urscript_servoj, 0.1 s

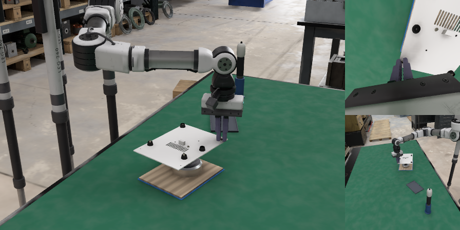R joints 67 81 -92 94 -99 88 101, 750 -183 111, 1 1 -100, -96 -27 -1, 6. Torso joints 684. Base. Camera 1153 -1236 670, -43 81 -40, 88 47 -1
servoj([1.1744, 1.4184, -1.6070, 1.6339, -1.7275, 1.5317, 1.7662])
rq_move(241)
set_torso([0.684])
set_base([0.000, 0.000, 0.0000])

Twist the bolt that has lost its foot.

servoj([1.1747, 1.4255, -1.6128, 1.6339, -1.7191, 1.5253, 1.6269])
rq_move(255)
